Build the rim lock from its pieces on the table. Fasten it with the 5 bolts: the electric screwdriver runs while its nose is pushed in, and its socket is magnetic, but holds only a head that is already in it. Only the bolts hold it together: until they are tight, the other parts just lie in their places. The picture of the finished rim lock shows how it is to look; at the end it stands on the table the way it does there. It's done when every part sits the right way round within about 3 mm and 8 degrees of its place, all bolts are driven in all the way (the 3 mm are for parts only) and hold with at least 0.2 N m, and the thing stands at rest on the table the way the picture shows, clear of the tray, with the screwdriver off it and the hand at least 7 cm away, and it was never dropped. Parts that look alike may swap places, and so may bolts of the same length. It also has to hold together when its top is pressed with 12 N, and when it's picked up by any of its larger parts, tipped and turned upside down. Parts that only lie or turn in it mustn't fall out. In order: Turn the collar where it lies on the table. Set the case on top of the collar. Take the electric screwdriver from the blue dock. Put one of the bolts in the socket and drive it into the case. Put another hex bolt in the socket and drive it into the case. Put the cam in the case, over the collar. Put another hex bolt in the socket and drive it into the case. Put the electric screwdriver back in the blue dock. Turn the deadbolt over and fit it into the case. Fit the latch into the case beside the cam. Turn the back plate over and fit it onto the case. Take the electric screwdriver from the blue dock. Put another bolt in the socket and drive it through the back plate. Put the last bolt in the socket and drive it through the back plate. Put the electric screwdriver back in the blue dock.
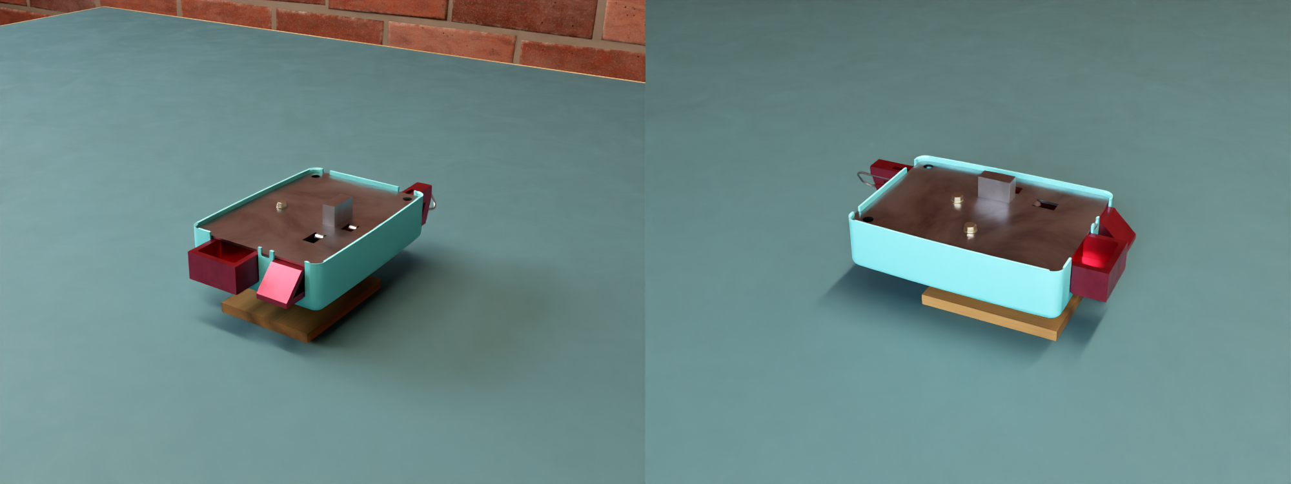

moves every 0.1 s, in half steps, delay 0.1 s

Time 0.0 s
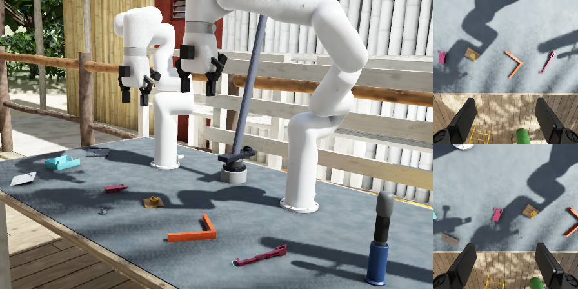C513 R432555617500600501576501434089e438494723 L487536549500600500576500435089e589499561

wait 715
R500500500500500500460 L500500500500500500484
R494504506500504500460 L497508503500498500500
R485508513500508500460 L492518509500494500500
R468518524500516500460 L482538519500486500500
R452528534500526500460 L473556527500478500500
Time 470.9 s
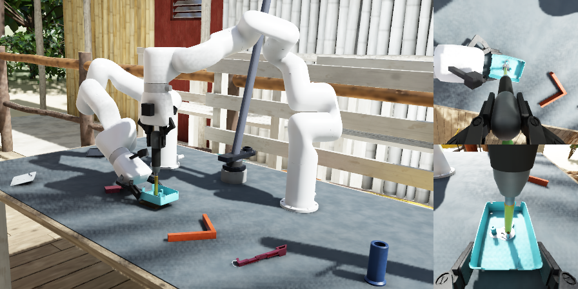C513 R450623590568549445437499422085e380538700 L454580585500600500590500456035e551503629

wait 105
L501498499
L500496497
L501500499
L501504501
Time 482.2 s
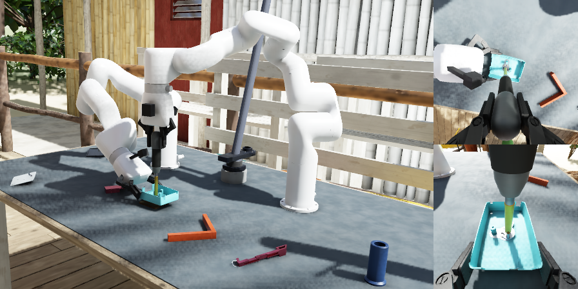C513 R450623590568549445437499422085e380538700 L454580585500600500590500456035e551503629

hold
L504512501
hold
hold
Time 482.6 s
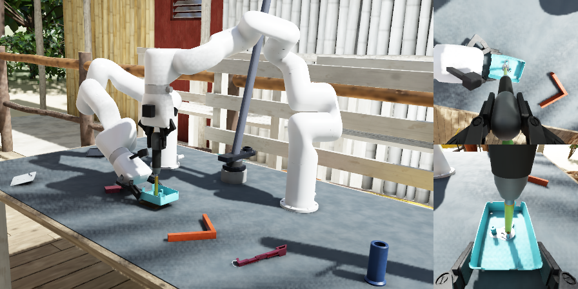C513 R450623590568549445437499422085e380538700 L454581585500600500590500456035e551503629

L503512503
hold
hold
hold
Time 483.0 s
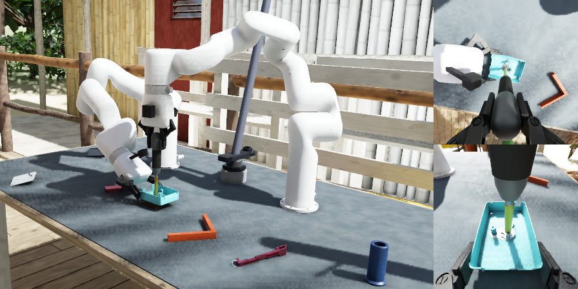C513 R450623590568549445437499422085e380538700 L454581585500600500590500456035e551503629

L504512501
hold
hold
hold
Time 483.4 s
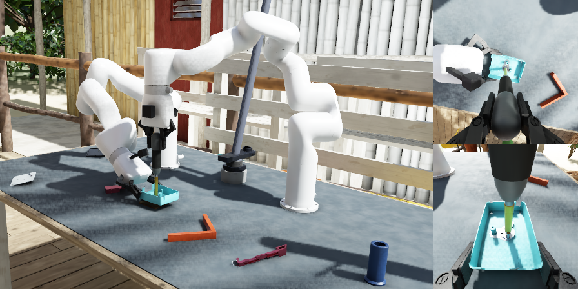C513 R450623590567549445437499422085e380538700 L454581585500600500590500456035e551503629

L503512500
L501512501
hold
L503512503
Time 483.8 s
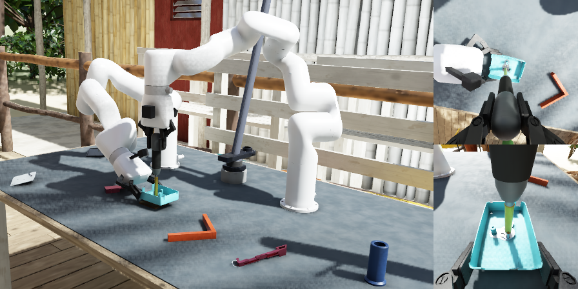C513 R450623590567549445437499422085e380538700 L454581585500600500590500456035e551503628

L504512501
L504512501
L504512501
hold
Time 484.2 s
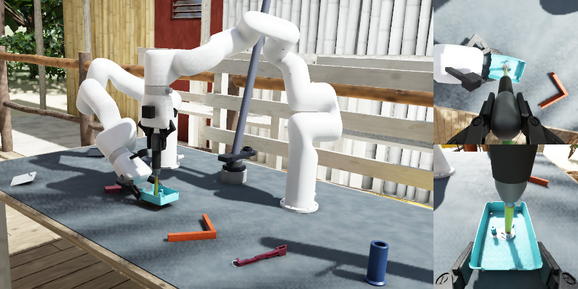C513 R450623590567549445437499422085e380538700 L454581585500600500590500456035e551503628

L504512501
hold
L504512501
hold
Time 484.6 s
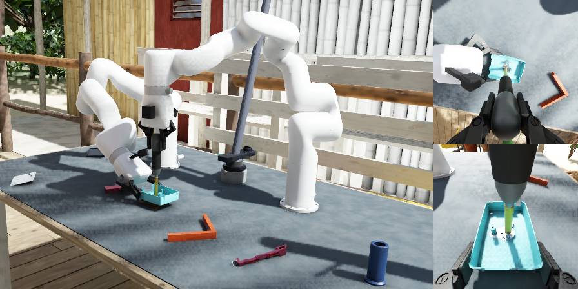C513 R450623590567549445437499422085e380538700 L454582585500600500590500456035e551503628

L504512501
hold
hold
hold
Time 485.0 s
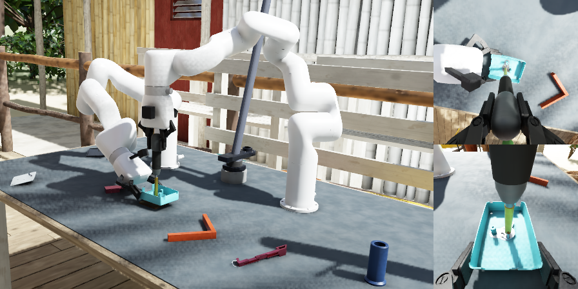C513 R450623590567549445437499422085e380538700 L454582585500600500590500456035e551503628

hold
hold
hold
hold
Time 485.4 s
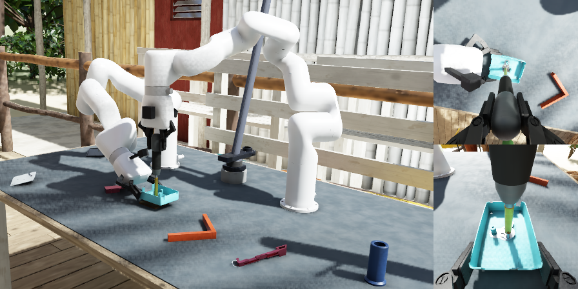C513 R450623590567549445437499422085e380538700 L454582585500600500590500456035e551503628

hold
hold
hold
hold
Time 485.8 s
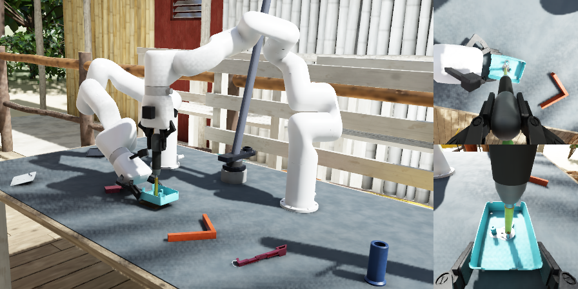C513 R450623590567549445437499423085e380538700 L454582585500600500590500456035e551503628

hold
hold
hold
hold
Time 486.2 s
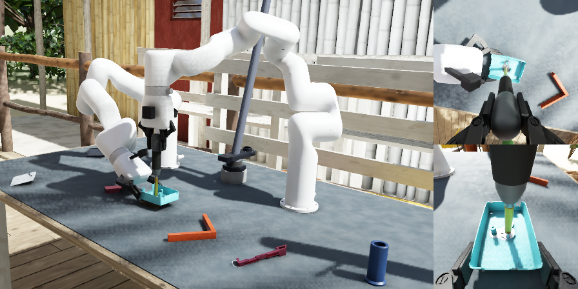C513 R450623590567549445437499423085e380538700 L454582585500600500590500456035e551503628

L504508501
L504500501
L504490501
L506482500
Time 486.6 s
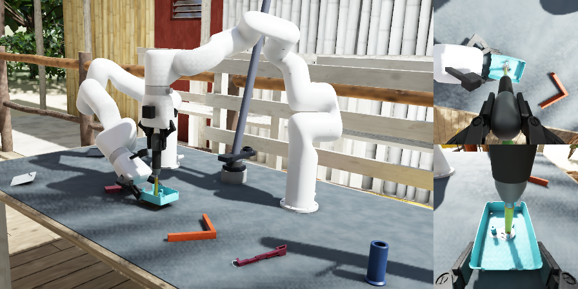C513 R450623590567549445437499422085e380538700 L455581585500600500590500456035e551503628

L503472500
L500464500
R497500500500500500514 L501468501
L500470503e503500503
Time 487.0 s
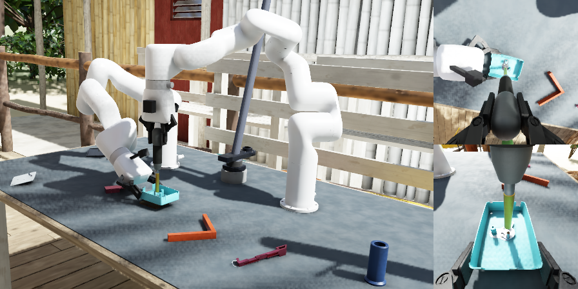C513 R450623590568549445437499422085e380538699 L455575585500600500590500456035e553502627

L500476503
hold
L501496499
hold
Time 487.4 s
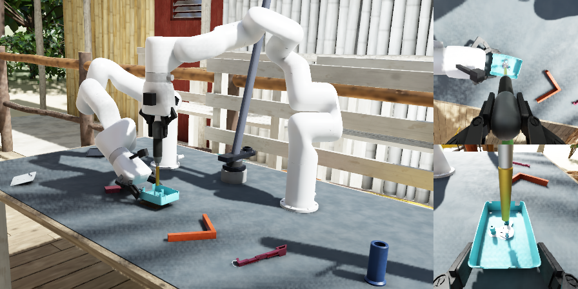C513 R450623590568549445437499422089e380538700 L455572585500600500590500456035e553502628

L500498500
hold
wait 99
R494496503 L501492499
R485490510 L503480497500498500500
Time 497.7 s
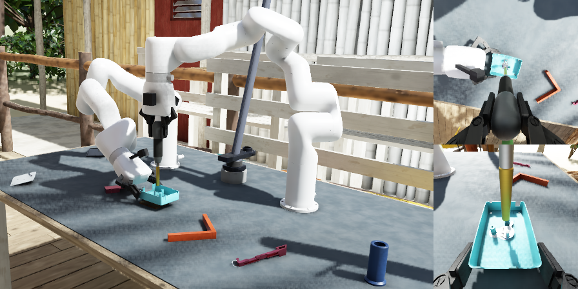C513 R450623591568549445437500422089e380538700 L456571585501600500590500456035e553502628

R470478521503502500500 L515474484500490500500
R455464534507506499500 L545482463500482500500
R455460534517512497460 L569492444500476500500e528504520
R469464526534522494460 L579492437500470500500
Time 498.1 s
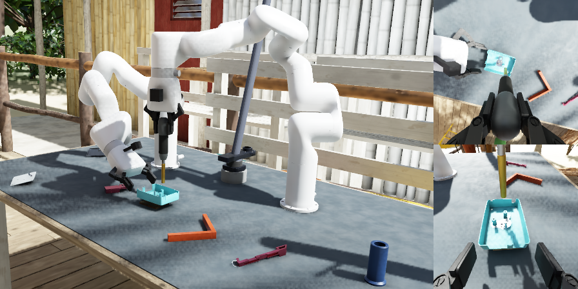C513 R442618596565551444434503425089e383531708 L462568579500600500594500465035e556501628

R483466514545530494460 L583490436500468500500
R485470510551534494460 L584492431500468497500
R482474513551536494466 L584494431500468497500
R477480514549540495500 L584492431499468499500
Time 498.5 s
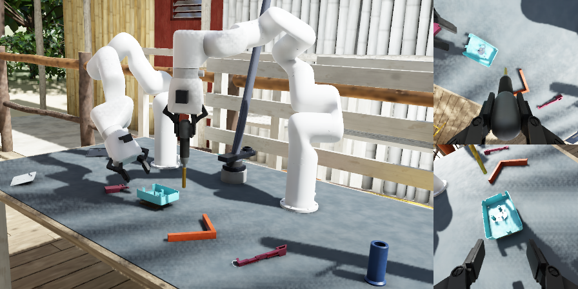C513 R437610600554568451418531452057e406505709 L482566563500600500600500491035e561504635

R478488517548542497500 L582492437500470500500
R473492519547544498500 L583492433500468500500
R470500521545544500500 L583494433500468500500
R466502520541546501500 L583494436499468499500
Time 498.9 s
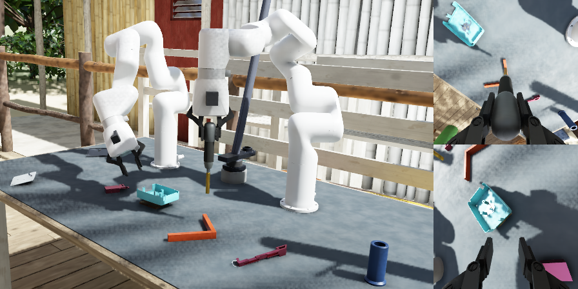C513 R432608604542582460410542490042e424495706 L498565550500600501599500512035e561505637

R466504520538548504500 L582494437499468499500
R466504523537550505500 L579494437499470499500
R466502523535552507500 L582494434500468500500
R462502522534554508500 L582494437500468500500
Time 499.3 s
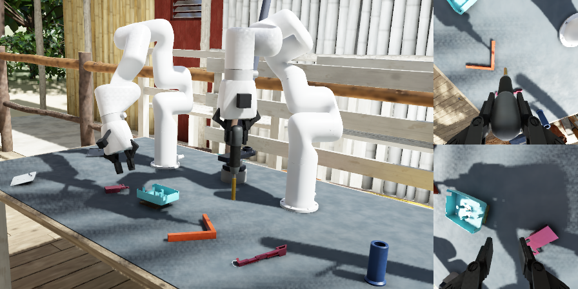C513 R425609608527592473413536535042e436491703 L516564536500600500593500536035e557506636

R468504519533554510500 L583494436500468500500e484482465
R469506517530554512500 L583492436499470499500
R473512516527554515500 L584492434499468499500
R480520511524552515500 L584490434499468499500
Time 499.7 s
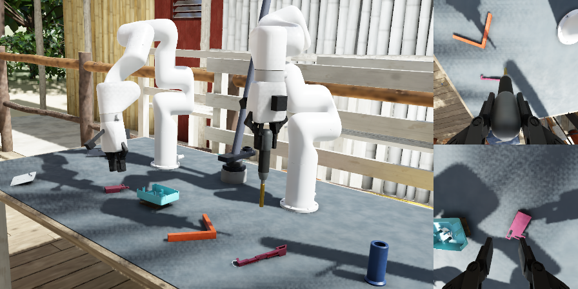C513 R418610613511599487434517573042e441491701 L535563521500600500582500557035e553502628

R487522507517544514500 L583492436500470500500e500474443
R492516506511532511500 L584492434500470500500
R494510503507518507500 L586494436499468499500
L583494433499468499500
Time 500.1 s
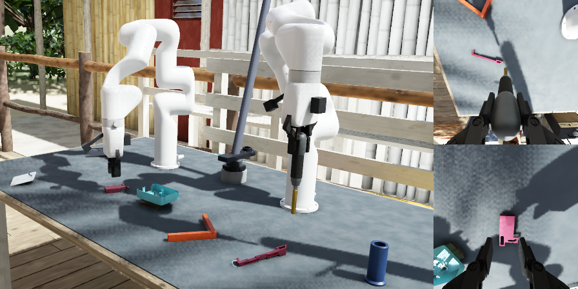C513 R415614614499600498458501591042e444491694 L556562505500600501564499577035e552496612

R500500500501502501500 L580494433499470499500e529478430
L583494433499468499500
L583492433499468499500
L579494437500470500500
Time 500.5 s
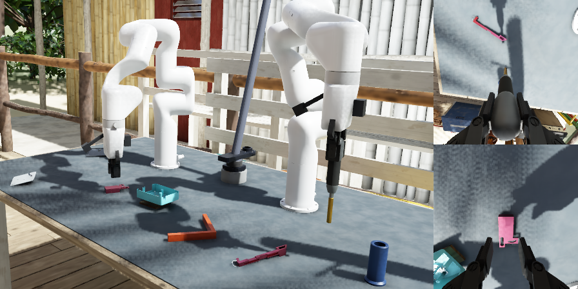C513 R415614614499600499459501591042e444491694 L573561492501600501546499589035e557492600

L574494439497470500500
L572494441497472500500
L563494447499476499500
L544496464500484500500
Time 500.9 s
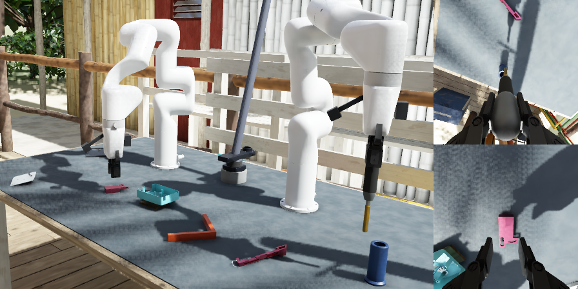C513 R415614614499600499459501591042e444491694 L590560479500600500525500597035e568490586

L524496479500492500500
L510496490
hold
L497498500499500499500
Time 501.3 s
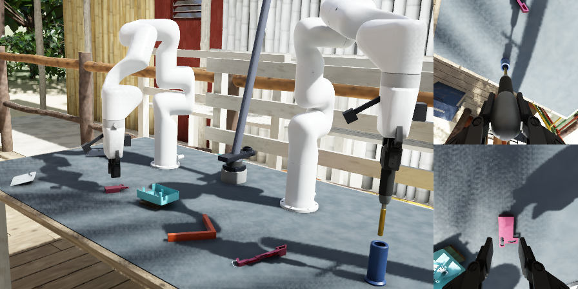C513 R415614614499600499459501591042e444491694 L595560475500600501519499598035e575491580

hold
L500498500
hold
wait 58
L500508500
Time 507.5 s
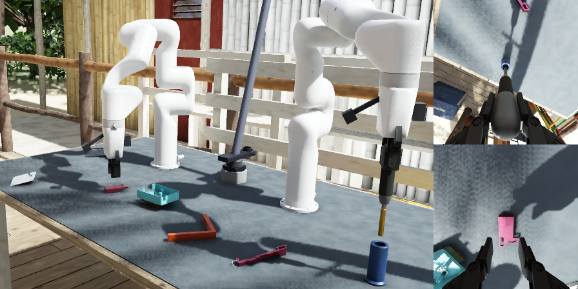C513 R415614614499600499459501591042e444491694 L594560475501600500519500598035e575491581

L500522500
L501544501
L501562501
L499572501
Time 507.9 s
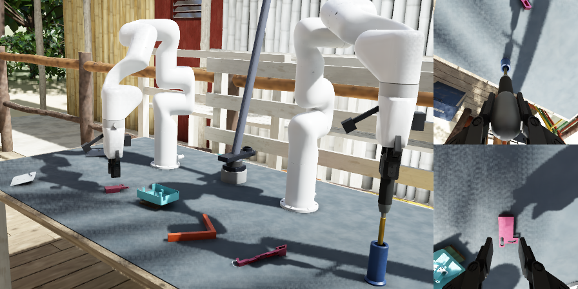C513 R415614614499600499459501591042e444491694 L595567475501600500519500598035e575491580

L497568500
L499554499
L500542500
L499520499
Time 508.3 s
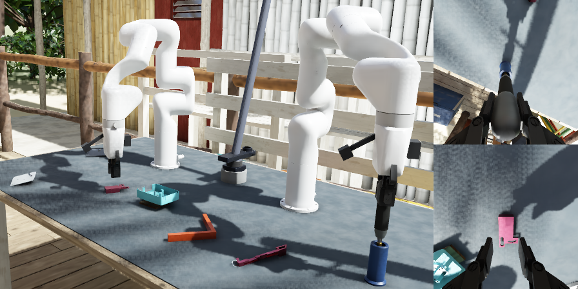C513 R415614614499600499459501591042e444491694 L595581475501600501519499598035e578492578

hold
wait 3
L500498500
L500500500
L501502501
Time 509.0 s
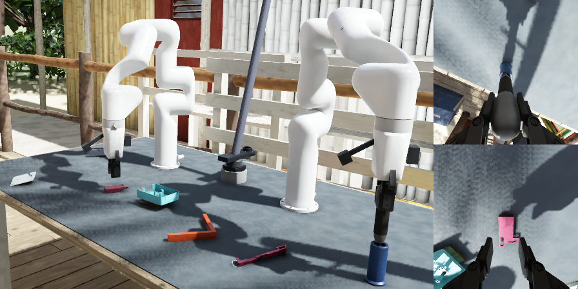C513 R415614614499600499459501591042e444491694 L594583475501600500519500598035e579492577

L501506501
L501506501
L501506501
L501506499
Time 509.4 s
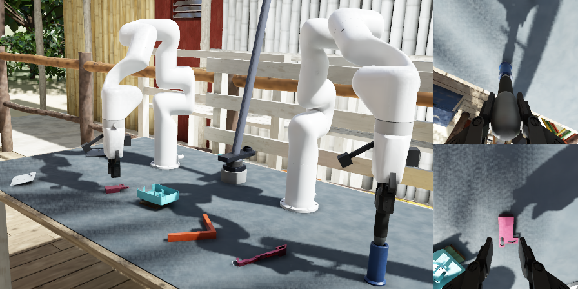C513 R415614614499600499459501591042e444491694 L595585475501600500519499598035e579492577

L501508499
L501508501
L500504500
hold
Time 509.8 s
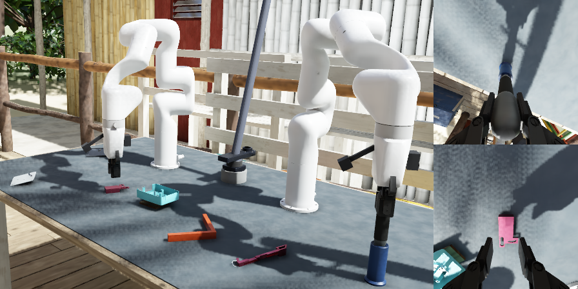C513 R415614614499600499459501591042e444491694 L595587475501600500519500598035e580492576

hold
L500498500
hold
hold
L500500500500500500521
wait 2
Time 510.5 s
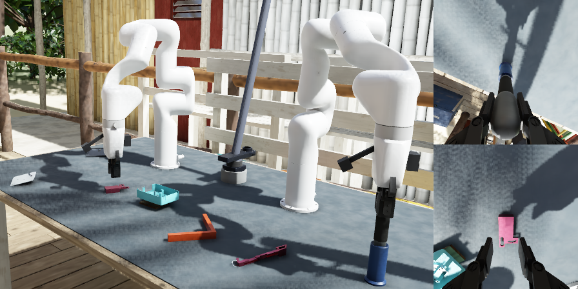C513 R415614614499600499459501591042e444491694 L595587475501600500519500598039e580492576

hold
hold
hold
hold
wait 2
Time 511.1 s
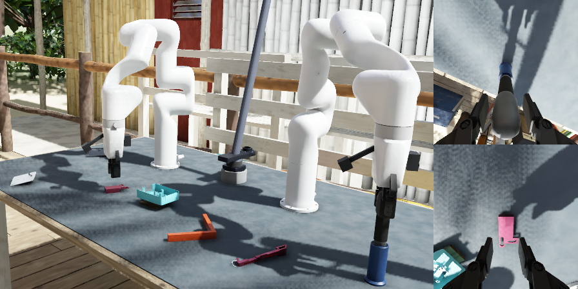C513 R415614614499600499459501591042e444491694 L595587475501600500519500598056e580492576

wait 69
R500508500
R499524501
R500540503
R501552501
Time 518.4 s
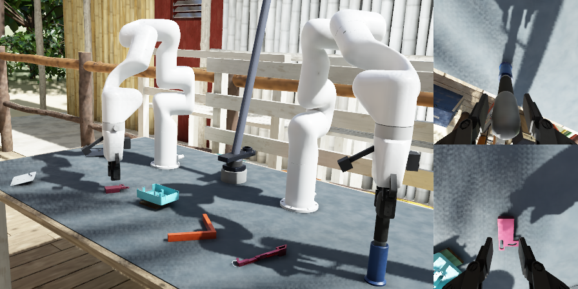C513 R415618614499600499459500591042e444491691 L595587475501600500519500598056e580492576

R503550500
R500538500
R499520499
R500514500
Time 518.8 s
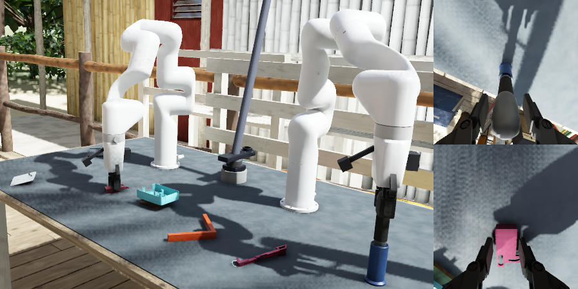C513 R415627614499600499459500591042e447493681 L595587475501600500519500598056e580492576

hold
R500502500
hold
R500500500500500500460
R500500500500500500460
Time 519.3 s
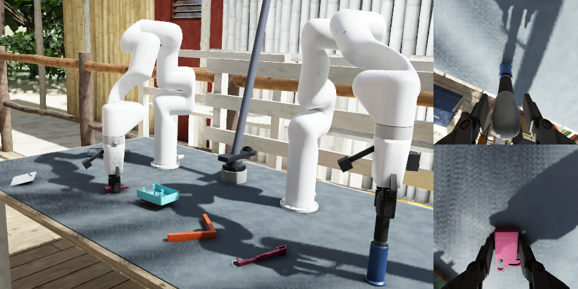C513 R415628614499600499459501591042e448494679 L595587475501600500519500598056e580492576

R500500500500500500460
R500500500500500500460
hold
hold
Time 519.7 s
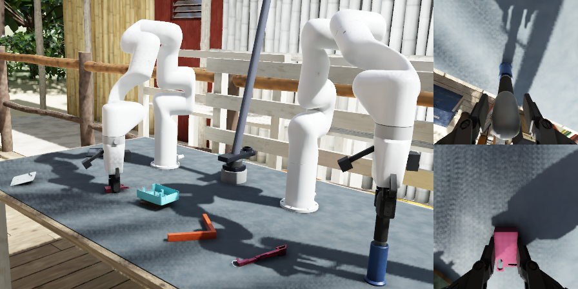C513 R415628614499600499459501591031e448494679 L595587475501600500519500598056e580492576

hold
hold
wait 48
R500498500 L500498500
R500486500 L500486500
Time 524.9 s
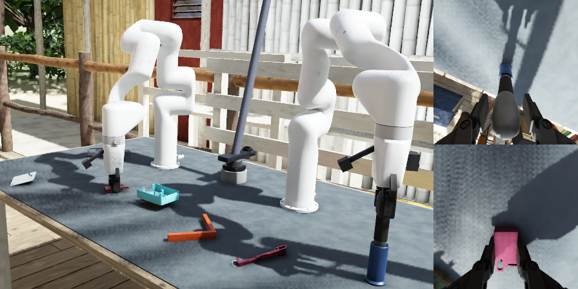C513 R415628614499600499459501591031e448494679 L595587475501600500519500598056e580492576

R500470500499500499500 L501470501
R503460497490492493500 L501446499
R506458497481484485500 L500426500501498501486
R508462497472478475500 L489416509506486503500
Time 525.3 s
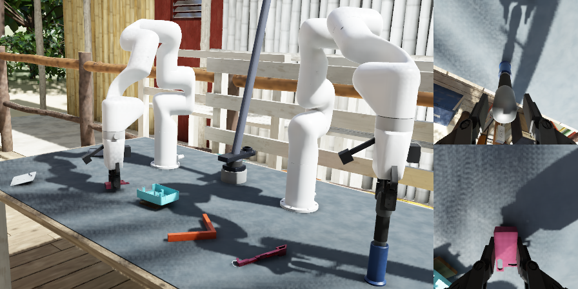C513 R416622614503600494455507589031e445491689 L595578475501600500519500598056e577491579

R514466497466474469500 L472426523513470507500
R514466497459472468500 L447450540517460508500
R516466496456470468500 L424478554520456508500
R518468496453470471500 L410496566523454505500e463498526
